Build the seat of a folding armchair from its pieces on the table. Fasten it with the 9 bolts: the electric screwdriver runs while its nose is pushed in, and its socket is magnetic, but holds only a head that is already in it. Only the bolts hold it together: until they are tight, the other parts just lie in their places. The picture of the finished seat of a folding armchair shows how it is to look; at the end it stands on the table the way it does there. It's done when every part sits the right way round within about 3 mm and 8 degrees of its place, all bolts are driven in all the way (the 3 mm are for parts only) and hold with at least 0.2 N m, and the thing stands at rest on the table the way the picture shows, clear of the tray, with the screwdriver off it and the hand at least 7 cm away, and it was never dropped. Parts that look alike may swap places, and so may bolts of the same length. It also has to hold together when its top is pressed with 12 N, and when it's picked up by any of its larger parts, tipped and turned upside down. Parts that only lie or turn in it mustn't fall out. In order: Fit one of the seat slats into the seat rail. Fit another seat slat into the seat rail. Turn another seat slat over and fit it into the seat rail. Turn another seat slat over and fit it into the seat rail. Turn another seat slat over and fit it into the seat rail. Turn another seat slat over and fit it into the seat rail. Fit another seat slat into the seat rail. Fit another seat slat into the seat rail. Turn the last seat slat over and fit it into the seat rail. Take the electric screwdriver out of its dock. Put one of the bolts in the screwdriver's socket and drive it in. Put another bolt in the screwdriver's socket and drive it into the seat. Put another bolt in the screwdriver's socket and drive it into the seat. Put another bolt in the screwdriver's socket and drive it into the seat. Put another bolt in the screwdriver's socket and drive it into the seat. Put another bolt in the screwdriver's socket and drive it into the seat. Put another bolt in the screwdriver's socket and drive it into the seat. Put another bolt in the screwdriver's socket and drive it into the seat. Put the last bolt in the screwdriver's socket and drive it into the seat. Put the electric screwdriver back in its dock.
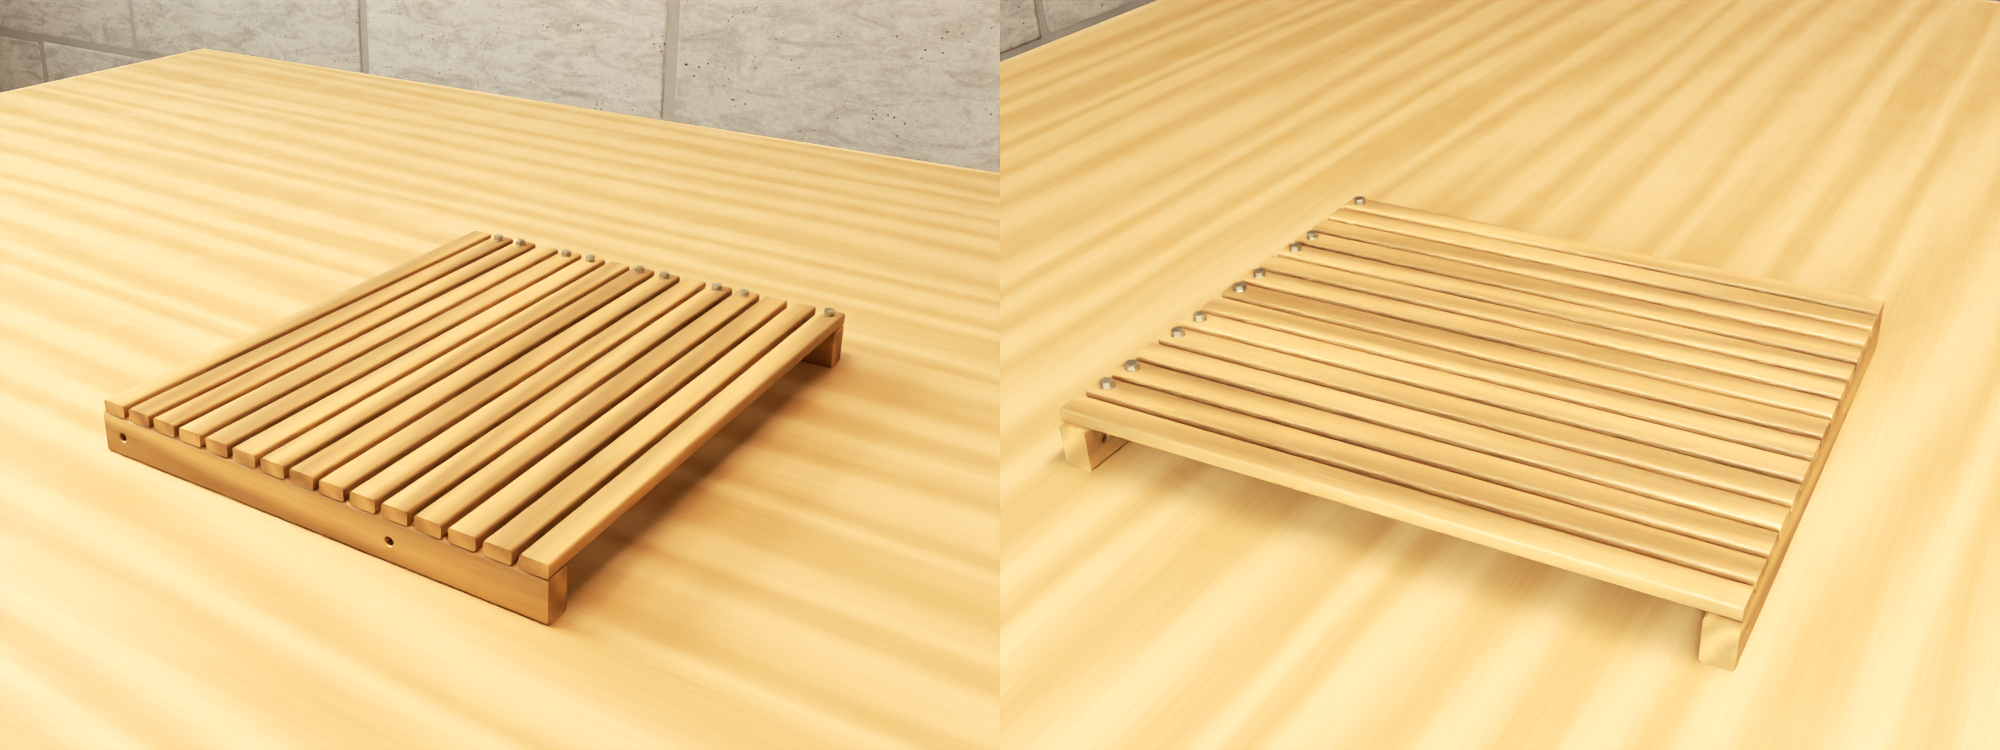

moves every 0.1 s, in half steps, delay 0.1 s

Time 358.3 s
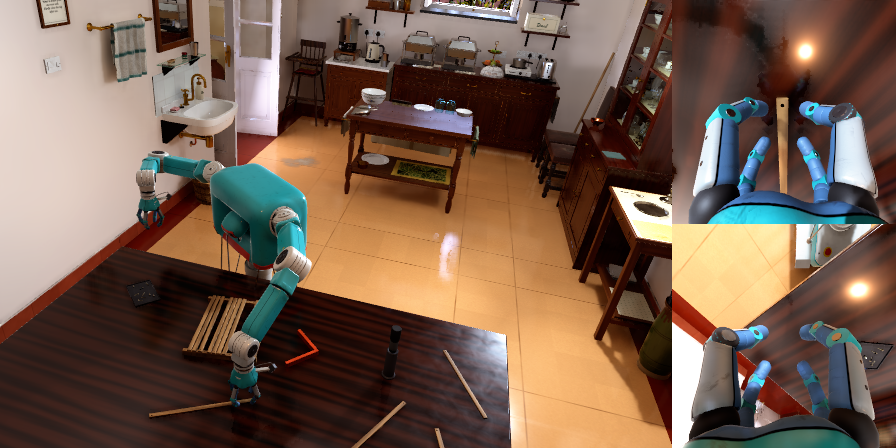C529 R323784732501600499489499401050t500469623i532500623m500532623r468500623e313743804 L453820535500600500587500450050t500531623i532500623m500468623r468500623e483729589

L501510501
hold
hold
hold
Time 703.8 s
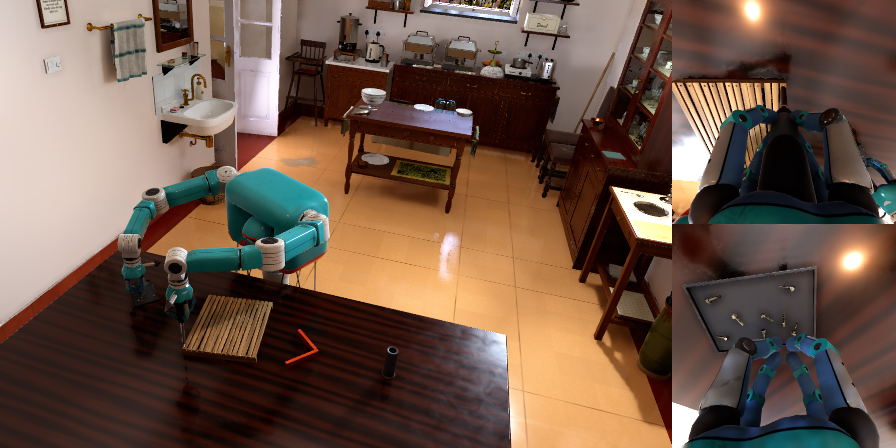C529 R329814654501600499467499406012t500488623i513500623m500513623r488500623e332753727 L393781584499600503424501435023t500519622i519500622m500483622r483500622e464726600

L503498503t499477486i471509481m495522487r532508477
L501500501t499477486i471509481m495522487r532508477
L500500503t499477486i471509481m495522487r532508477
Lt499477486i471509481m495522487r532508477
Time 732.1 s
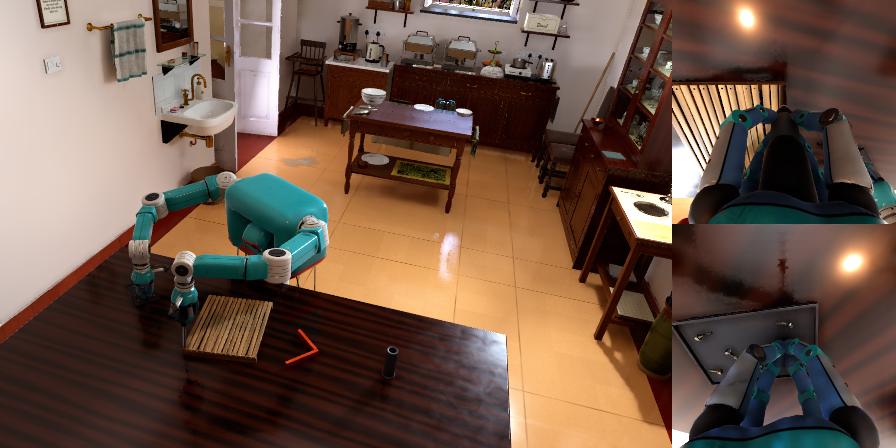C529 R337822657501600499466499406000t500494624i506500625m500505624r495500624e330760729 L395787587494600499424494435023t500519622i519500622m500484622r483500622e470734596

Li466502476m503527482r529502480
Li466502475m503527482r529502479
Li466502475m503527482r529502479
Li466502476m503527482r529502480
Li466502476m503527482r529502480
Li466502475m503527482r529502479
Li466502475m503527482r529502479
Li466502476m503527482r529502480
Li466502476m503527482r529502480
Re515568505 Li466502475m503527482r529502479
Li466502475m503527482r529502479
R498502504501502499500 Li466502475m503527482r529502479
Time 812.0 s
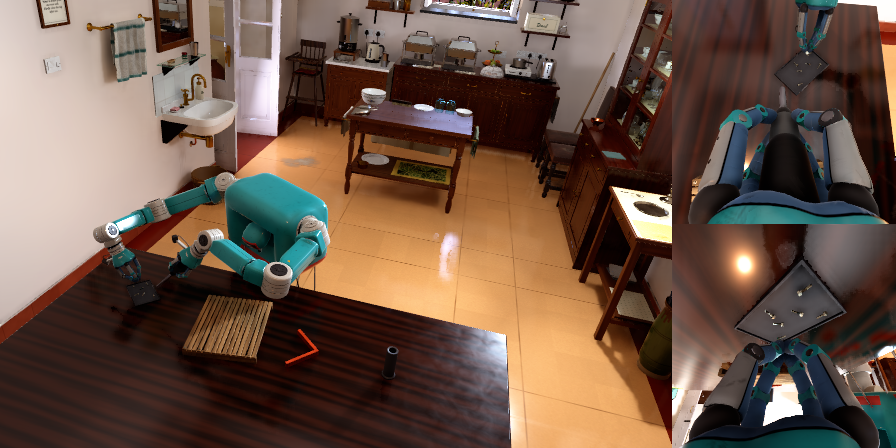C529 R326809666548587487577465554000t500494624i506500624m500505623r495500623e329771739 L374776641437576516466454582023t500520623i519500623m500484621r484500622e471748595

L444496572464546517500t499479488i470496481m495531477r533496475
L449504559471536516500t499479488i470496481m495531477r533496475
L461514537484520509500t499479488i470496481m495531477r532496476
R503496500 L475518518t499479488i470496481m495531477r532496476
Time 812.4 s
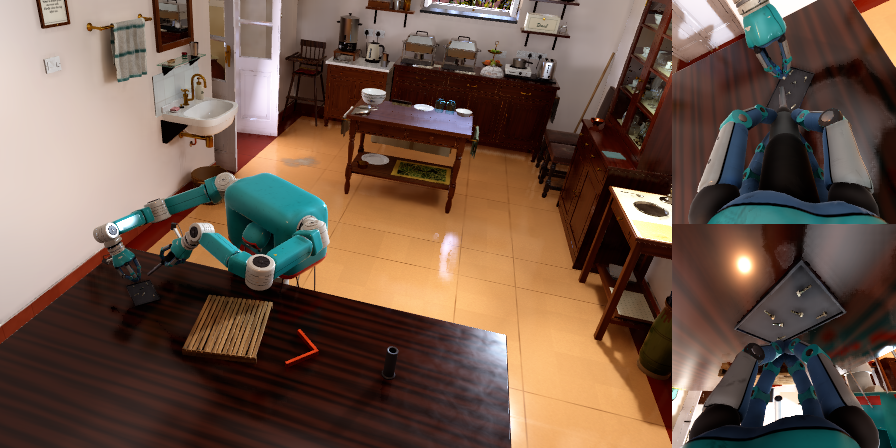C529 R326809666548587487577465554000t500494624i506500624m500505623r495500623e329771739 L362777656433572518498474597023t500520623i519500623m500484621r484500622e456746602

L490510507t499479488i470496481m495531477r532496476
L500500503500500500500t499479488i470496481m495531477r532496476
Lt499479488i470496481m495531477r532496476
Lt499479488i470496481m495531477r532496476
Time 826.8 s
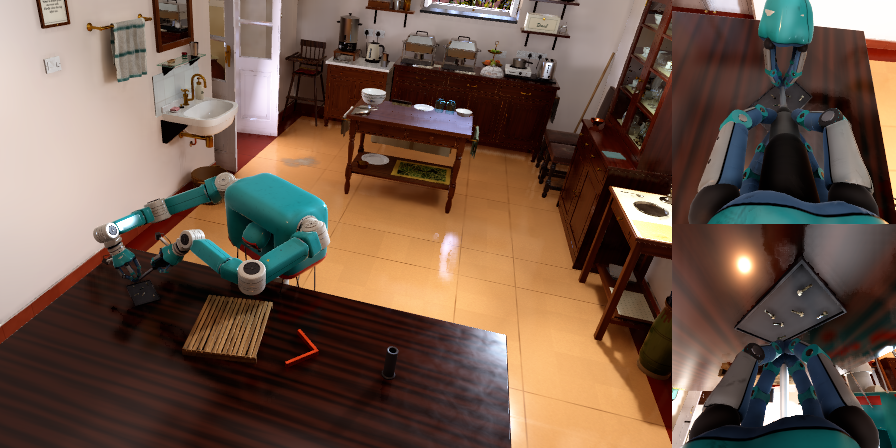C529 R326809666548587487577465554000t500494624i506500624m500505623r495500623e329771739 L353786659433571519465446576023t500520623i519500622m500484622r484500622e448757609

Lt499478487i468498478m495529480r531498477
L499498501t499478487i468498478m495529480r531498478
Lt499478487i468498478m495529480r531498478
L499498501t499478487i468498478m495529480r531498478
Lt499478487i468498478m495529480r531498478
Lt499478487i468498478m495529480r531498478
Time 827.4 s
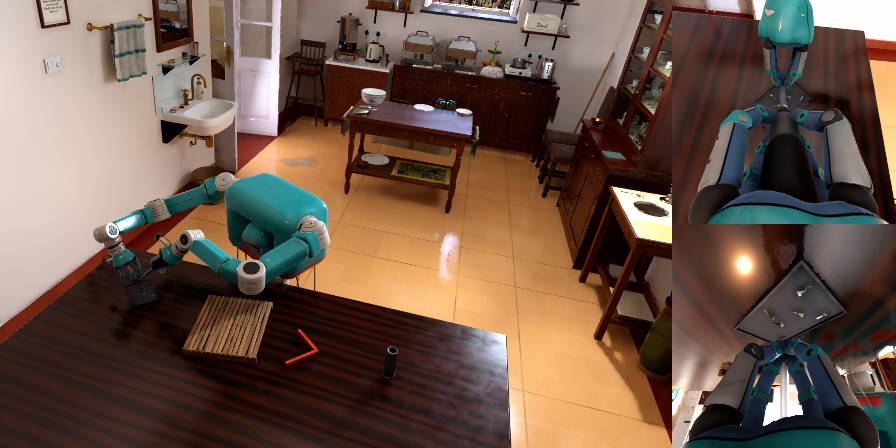C529 R326809666548587487577465554000t500494624i506500624m500505624r495500623e329771739 L352787659433571520465446577023t500520623i519500622m500484622r484500622e448757610

Lt499478487i468498478m495529480r531498478
Lt499478487i468498478m495529480r531498478
Lt499478487i468498478m495529480r531498478
Lt499478487i468498478m495529480r531498478
Lt499478487i468498478m495529480r531498478
Rt500512493i482500489m500484490r516500490 Lt499478487i468498478m495529480r531498478
Rt500510495i485500492m500487493r513500493 Lt499478487i468498478m495529480r531498478
R500498500t500509496i487500493m500489494r511500494 Lt499478487i468498478m495529480r531498478
R494502503t500508496i488500494m500490495r510500495 Lt499478487i468498478m495529480r531498478
R490508504i489500494m500491495r509500495 Lt499478487i468498478m495529480r531498477
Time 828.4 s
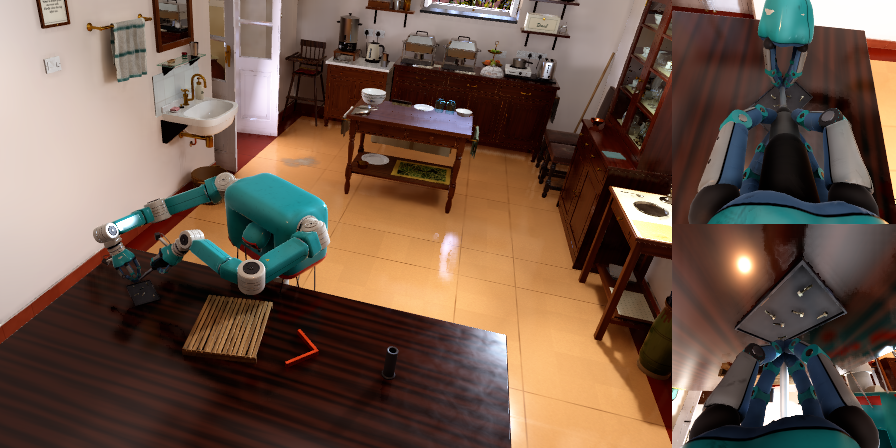C529 R326809666548587487577465554000t500493624i507500625m500505624r494500624e329771739 L352787659433571519465446577023t500520623i519500622m500484622r484500622e448757610

R484514507t500507496 Lt499478487i468498478m495529480r531498477
R481518507i490500494m500492495r508500495 Lt499478487i468498478m495529480r531498477
R479520506i490500495m500492496r508500496 Lt499478487i468498478m495529480r531498478
R480518505 Lt499478487i468498478m495529480r531498478
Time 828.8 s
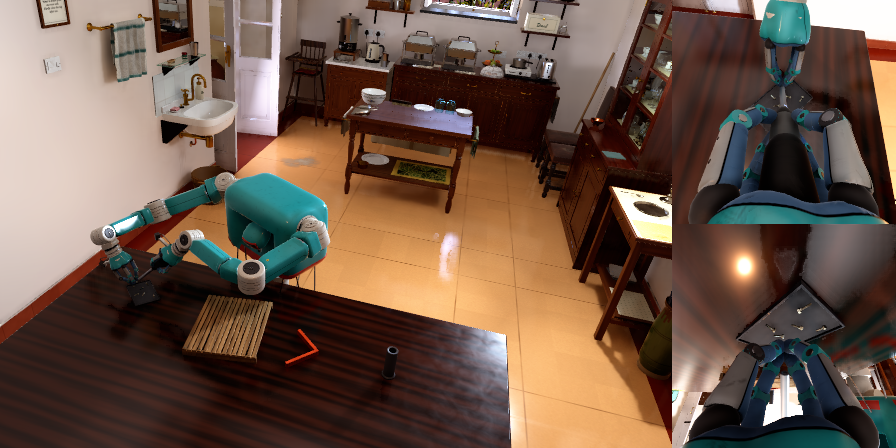C529 R322813667548587487577465554000t500493624i507500625m500506624r494500624e329772739 L352787659433571519465446577023t500520623i519500622m500484622r484500622e448757610

R490510504500500500500 Lt499478487i468498478m495529480r531498477
Ri490500495r508500496 Lt499478487i468498478m495529480r531498477
Rt500506497 Lt499478487i468498477m495529480r531498477
R501496501 Lt499478487i468498477m495529480r531498477
Rm500493496r507500496 Lt499478487i468498478m495529480r531498478
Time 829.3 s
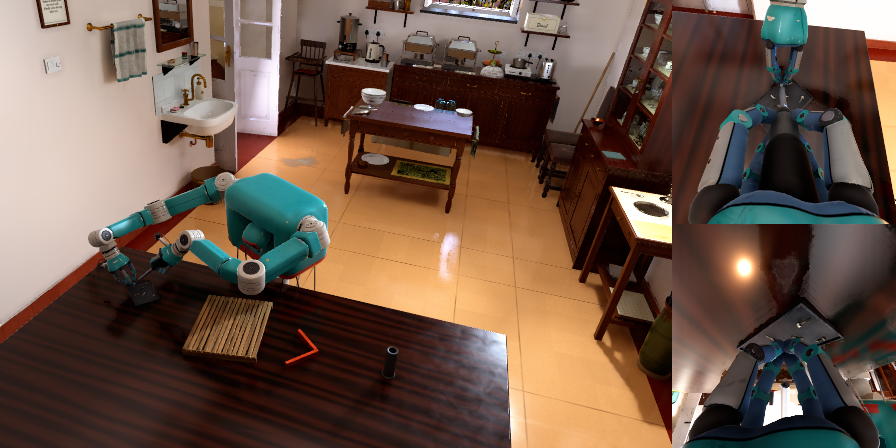C529 R320816667548586487577465554000t500493624i507500625m500506624r494500624e330772738 L352787659433571520465446577023t500520623i519500622m500484622r484500622e448757610

Lt499478487i468498478m495529480r531498478
Lt499478487i468498477m495529480r531498477
Lt499478487i468498477m495529480r531498477
Lt499478487i468498477m495529480r531498477
Ri491500495 Lt499478487i468498478m495529480r531498478
Lt499478487i468498477m495529480r531498477
Lt499478487i468498477m495529480r531498477
Lt499478487i468498477m495529480r531498477
Lt499478487i468498477m495529480r531498477
Lt499478487i468498477m495529480r531498477
Lt499478487i468498477m495529480r531498477
Lt499478487i468498477m495529480r531498477
Lt499478487i468498477m495529480r531498477
Lt499478487i468498477m495529480r531498477
Lt499478487i468498477m495529480r531498477
Lt499478487i468498477m495529480r531498477
Lt499478487i468498477m495529480r531498477
Lt499478487i468498477m495529480r531498477
Lt499478487i468498478m495529481r531498478
Lt499478487i468498478m495529481r531498478
Lt499478487i468498477m495529480r531498477
Lt499478487i468498477m495529480r531498477
Lt499478487i468498477m495529480r531498477
Lt499478487i468498478m495529480r531498478
Lt499478487i468498478m495529480r531498478
Rt500507496i489500494m500491495r509500495 Lt499478487i468498477m495529480r531498477
Rt500511494i484500491m500486492r514500492 Lt499478487i468498477m495529480r531498477
Rt500514491i479500487m500481488r519500488 Lt499478487i468498478m495529480r531498478
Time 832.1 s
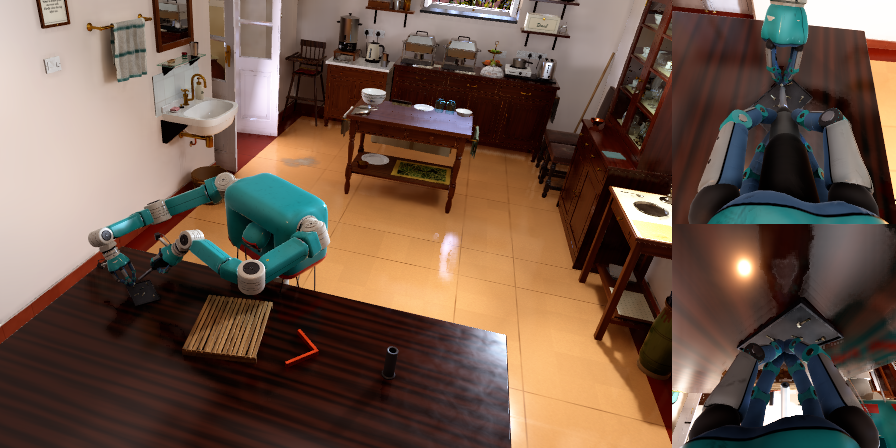C529 R320816667548587487577465554000t500493624i507500625m500506624r494500624e330772738 L352787659433571519465446577023t500520623i519500622m500484622r484500622e448757610

Lt499478487i468498478m495529480r531498478
Rt500514492 Lt499478487i468498477m495529480r531498478
Lt499478487i468498477m495529480r531498478
Lt499478487i468498477m495529480r531498478
Lt499478487i468498477m495529480r531498478
Lt499478487i468498477m495529480r531498478
Lt499478487i468498477m495529480r531498478
R507488499 L510490499501498501500t499478487i468498477m495529480r531498478
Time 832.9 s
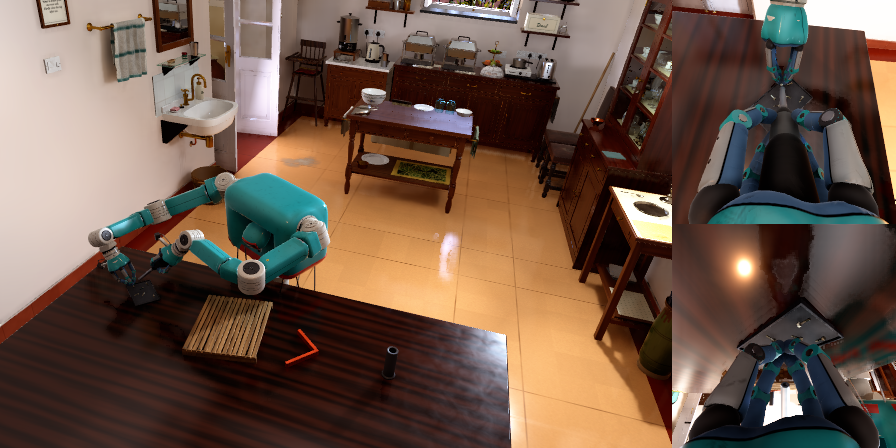C529 R320816667548587487577465554000t500494624i506500624m500505624r495500624e330772738 L352787659433571519465446577023t500520623i519500622m500484622r484500622e448757610

R521474496 L526478495t499478487i468498477m495529480r531498478
R530466494e494490508 L537468490501498499500t499478487i468498477m495529480r531498478e525482477
R531466495 L538468491501498499500t499478487i468498477m495529480r531498478
R523474495 L527476494t499478487i468498477m495529480r531498478
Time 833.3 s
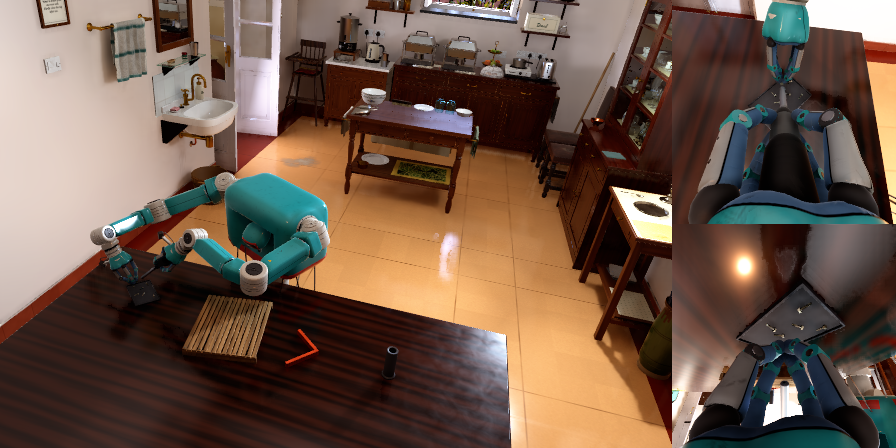C529 R323812666548587487577465554000t500494624i506500624m500505624r495500624e329771739 L357783658432571519464445576023t500520623i519500622m500484622r484500622e451756607

R513488499 L513488499t499478487i468498477m495529480r531498478
Lt499478487i468498477m495529480r531498478
Lt499478487i468498477m495529480r531498478
R501496501 Lt499478487i468498477m495529480r531498478
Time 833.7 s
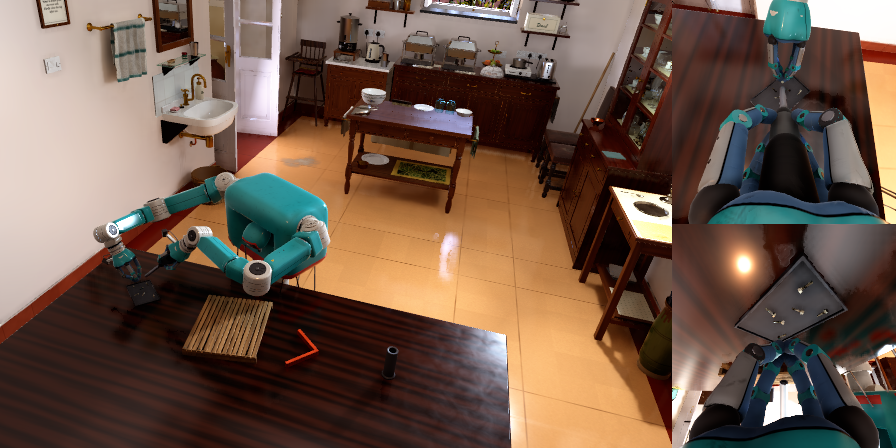C529 R326809666548587487577465554000t500494624i506500624m500505624r495500624e329770739 L360781657432571519463445575023t500520623i519500622m500484622r484500622e453754605

Lt499478487i468498477m495529480r531498478
Lt499478487i468498477m495529480r531498478
Lt499478487i468498477m495529480r531498478
Lt499478487i468498477m495529480r531498478
Lt499478487i468498477m495529480r531498478
Lt499478487i468498477m495529480r531498478
Lt499478487i468498477m495529480r531498478
Lt499478487i468498477m495529480r531498478
Lt499478487i468498477m495529480r531498478
Lt499478487i468498477m495529480r531498478
Lt499478487i468498477m495529480r531498478
Lt499478487i468498477m495529480r531498478
Lt499478487i468498477m495529480r531498478
Lt499478487i468498477m495529480r531498478
Lt499478487i468498477m495529480r531498478
Lt499477487i468498477m495529480r531498478
Lt499477487i468498477m495529480r531498478
Lt499478487i468498477m495529480r531498478
Lt499478487i468498477m495529480r531498478
Lt499478487i468498477m495529480r531499478
Lt499477487i468499477m495529480r531499478
Lt499477487i468499477m495529480r531499478
Lt499478487i468499477m495529480r531499478
Lt499478487i468499477m495529480r531499478
Lt499477487i468499477m495529480r531499478
Lt499477487i468499477m495529480r531499478
L493502504503498500500t499477487i468499477m495529480r531499478
L480510508504496499500t499477487i468499477m495529480r531499478
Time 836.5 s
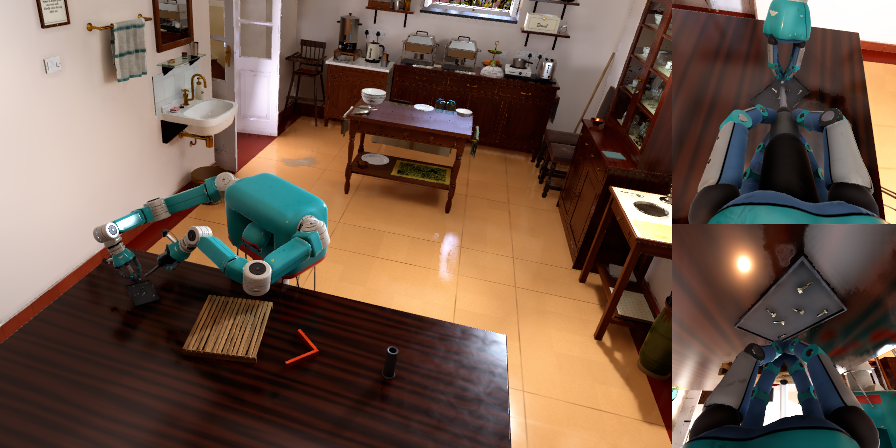C529 R326809666548586487577465554000t500494624i506500624m500505624r495500624e329770739 L360781657432571519463445575023t500520623i519500622m500484622r484500622e453754605

L476514509504496499500t499477487i468499477m495529480r531499478
L476512506503496500500t499477487i468499477m495529480r531499478
L486508505t499477487i468499477m495529480r531499478
Lt499477487i468499477m495529480r531499478
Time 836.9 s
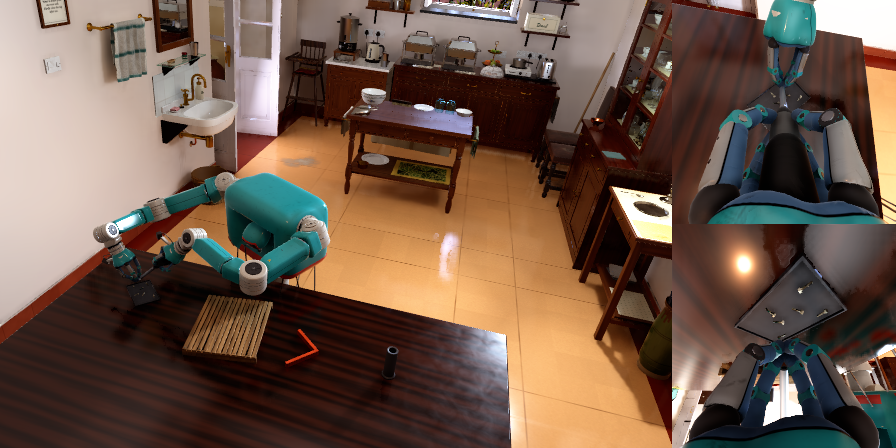C529 R326809666548586487577465554000t500494624i506500624m500505624r495500624e329770739 L354784659432571519461443572023t500520623i519500622m500484622r484500622e450756608

Lt499477487i468499477m495529480r531499478
Lt499477487i468499477m495529480r531499478
Lt499477487i468499477m495529480r531499478
Lt499477487i468499477m495529480r531499478
Lt499477487i468499477m495529480r531499478
Lt499477487i468499477m495529480r531499478
Lt499477487i468499477m495529480r531499478
Lt499477487i468499477m495529480r531499478
Lt499477487i468499477m495529480r531499478
Lt499477487i468499477m495529480r531499478
Lt499477487i468499477m495529480r531499478
Lt499477487i468499477m495529480r531499478
Lt499477487i468499477m495529480r531499478
Lt499477487i468499477m495529480r531499478
Lt499477487i468499477m495529480r530499478
Lt499477487i468499477m495529480r530499479
Lt499477487i468499477m495529480r530499479
L501496501t499477487i468499477m495529480r531499479
Lt499477487i468499477m495529480r531499479
Lt499477487i468499477m495529480r531499478
Lt499477487i468499477m495529480r531499478
Lt499477487i468499477m495529480r531499478
L501496501t499477487i468499477m495529480r531499478
L500498503t499477487i468499477m495529480r531499478
L500500503t499477487i468499477m495529480r531499478
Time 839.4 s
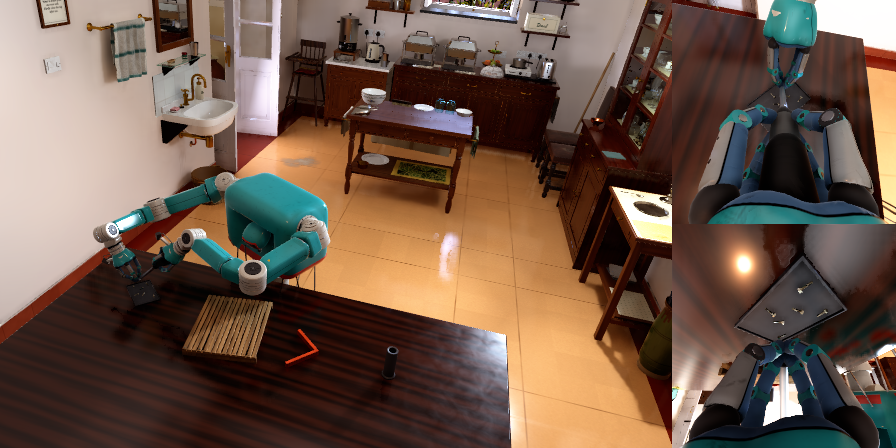C529 R326809666548586487577465554000t500494624i506500624m500505624r495500624e329770739 L354785659432571519461443572023t500520623i519500622m500484622r484500622e449757608

L500502503t499477487i468499477m495529480r531499478
Lt499477487i468499477m495529480r531499478
Lt499477487i468499477m495529480r531499478
Lt499477487i468499477m495529480r531499478
Lt499477487i468499477m495529480r531499478
Lt499477487i468499477m495529480r531499478
L501496501t499477487i468499477m495529480r531499478
Lt499477487i468499477m495529480r531499478
L501498501t499477487i468499477m495529480r531499478
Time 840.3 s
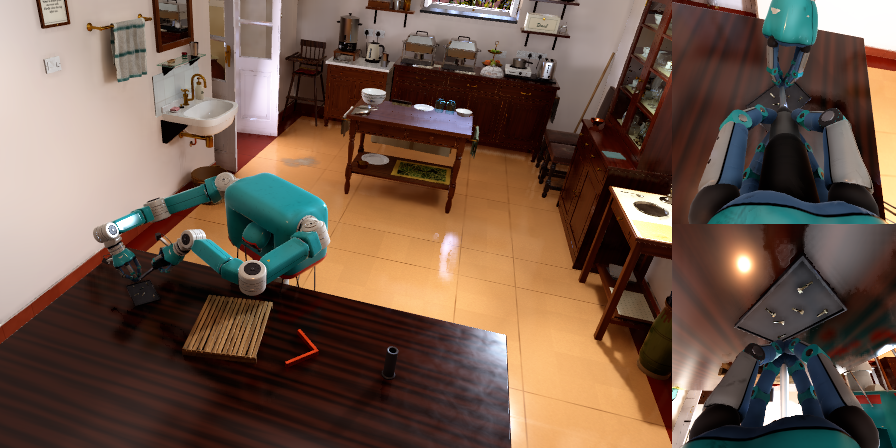C529 R326809666548586487577465554000t500494624i506500624m500505624r495500624e329770739 L354786659432571519461443572023t500520623i519500622m500484622r484500622e449757609

Lt499477487i468499477m495529480r531499478
L501496501t499477487i468499477m495529480r531499478
Lt499477487i468499477m495529480r531499478
L500494503t499477487i468499477m495529480r531499478
Lt499477487i468499477m495529480r531499478
Lt499477487i468499477m495529480r531499478
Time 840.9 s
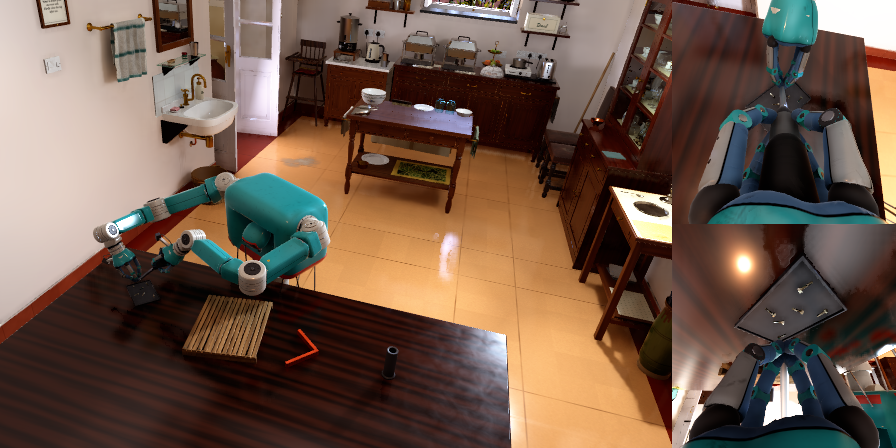C529 R326809666548586487577465554000t500494624i506500624m500505624r495500624e329770739 L353786659432571519461443572023t500520623i519500622m500484622r484500622e449757609

L501496499t499477487i468499477m495529480r531499478
Lt499477487i468499477m495529480r531499478
L503498500t499477487i468499477m495529480r531499478
Lt499477487i468499477m495529480r531499478
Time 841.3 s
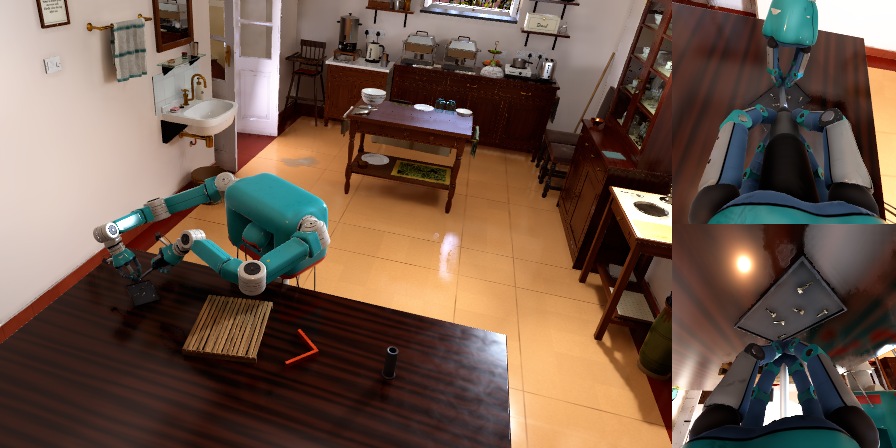C529 R326809666548586487577465554000t500494624i506500624m500505624r495500624e329770739 L353786659432571519461443572023t500520623i519500622m500484622r484500622e449757609

L503496503t499477487i468499477m495529480r531499478
Lt499477487i468499477m495529480r531499478
L500494503t499477487i468499477m495529480r531499478
Lt499477487i468499477m495529480r531499478
Lt499477487i468499477m495529480r531499478
L501496499t499477487i468499477m495529480r531499478
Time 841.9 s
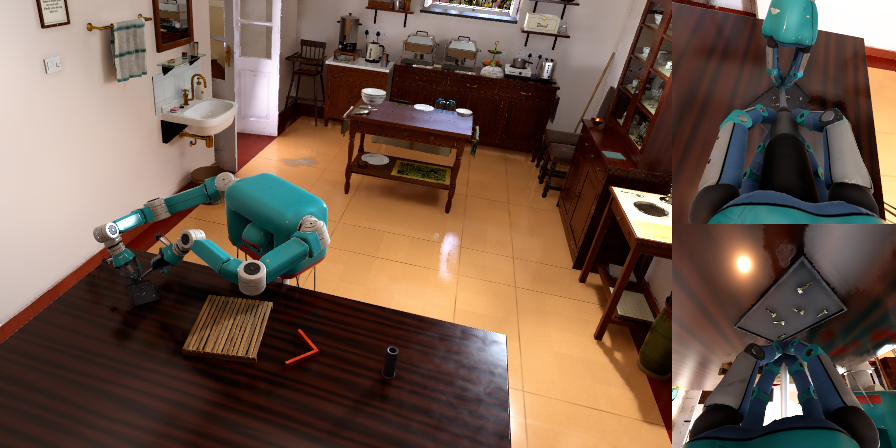C529 R326809666548586487577465554000t500494624i506500624m500505624r495500624e329770739 L353786659432571519461443572023t500520623i519500622m500484622r484500622e449757609

L501498499t499477487i468499477m495529480r531499478
Lt499477487i468499477m495529480r531499478
L503498503t499477487i468499477m495529480r531499478
Lt499477487i468499477m495529480r531499478
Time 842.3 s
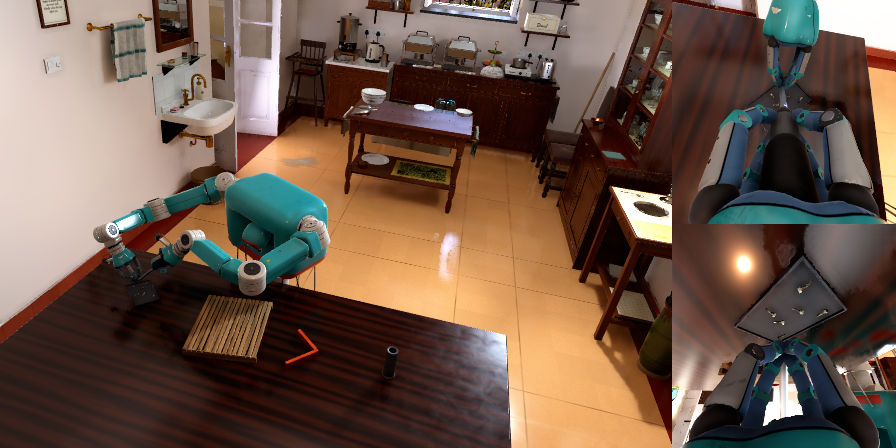C529 R326809666548586487577465554000t500494624i506500624m500505624r495500624e329770739 L353786659432571519461443572023t500520623i519500622m500484622r484500622e449757609

Lt499477487i468499477m495529480r531499478
Lt499477487i468499477m495529480r531499478
Lt499477487i468499477m495529480r531499478
L500496503t499477487i468499477m495529480r531499478
Lt499477487i468499477m495529480r531499478
Lt499477487i468499477m495529480r531499478
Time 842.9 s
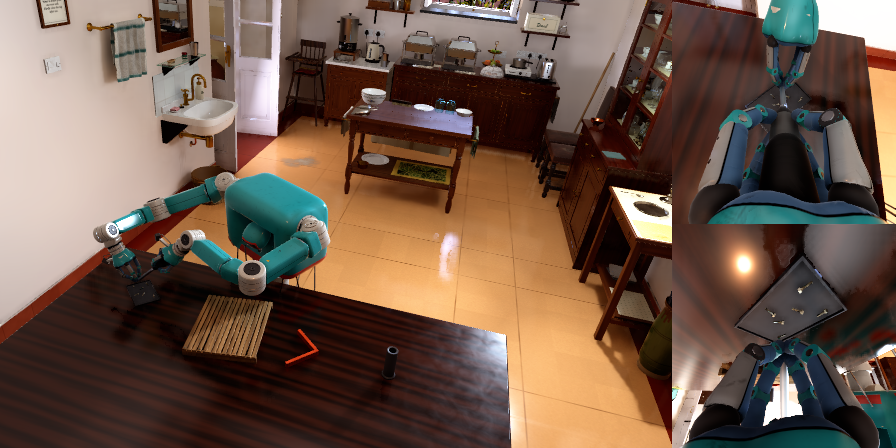C529 R326809666548586487577465554000t500494624i506500624m500505624r495500624e329770739 L353786659432571519461443572023t500520623i519500622m500484622r484500622e449758609

L500496500t499477487i468499477m495529480r531499478
Lt499477487i468499477m495529480r531499478
L501496501t499477487i468499477m495529480r531499478
Lt499477487i468499477m495529480r531499478
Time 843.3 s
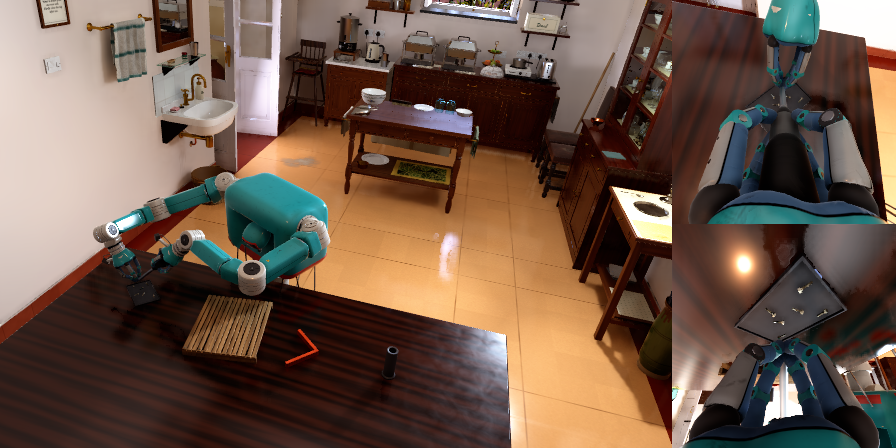C529 R326809666548586487577465554000t500494624i506500624m500505624r495500624e329770739 L353787659432571519461443572023t500520623i519500622m500484622r484500622e448758609

L501496501501500501500t499477487i468499477m495529480r531499478
Lt499477487i468499477m495529480r531499478
Lt499477487i468499477m495529480r531499478
L503496503500500500500t499477487i468499477m495529480r531499478
Lt499477487i468499477m495529480r531499478
Rt500513492i481500488m500483489r517500489 Lt499477487m495529480r531499478
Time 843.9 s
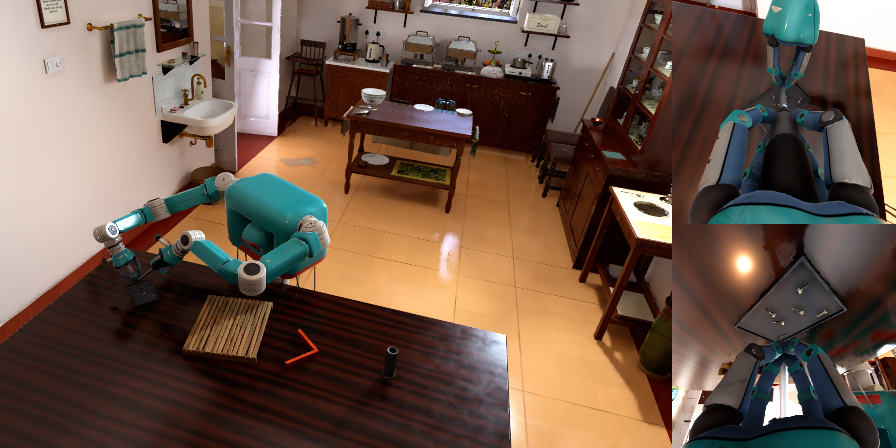C529 R326809666549586487577465554000t500494624i506500624m500505624r495500624e329770739 L353787659432571519461443572023t500520623i519500622m500484622r484500622e449758609

Rt500511494i484500491m500486492r514500492 L501496501t499477487i467499477m495529480r531499478
Rt500509495i486500492m500488493r512500493 Lt499477487m495529480r531499478
R497502503t500508495i487500493m500489494r511500494 Lt499477487m495529480r531499478
R490510504t500508496i488500494m500490495r510500495 Lt499477487m495529480r531499478
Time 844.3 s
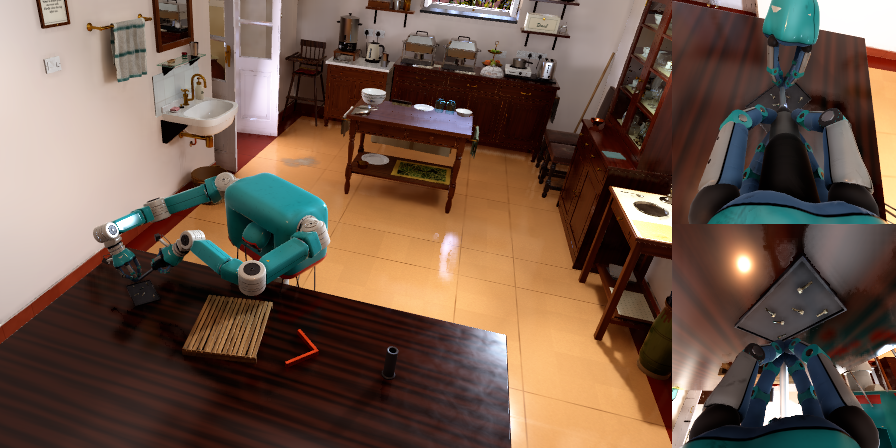C529 R326809666548586487577465554000t500494624i507500625m500505624r494500624e329770739 L353787659432571519461443572023t500520623i519500622m500484622r484500622e449758609

R484516507t500508496i489500494m500491495r509500495 Lt499477487m495529480r531499478
R481518507t500507496i489500494m500491495 Lt499477487m495529480r531499478
R480520508t500507496i490500494m500492495r508500495 Lt499477487m495529480r531499478
R480518508i490500495m500492496r508500496 Lt499477487m495529480r531499478
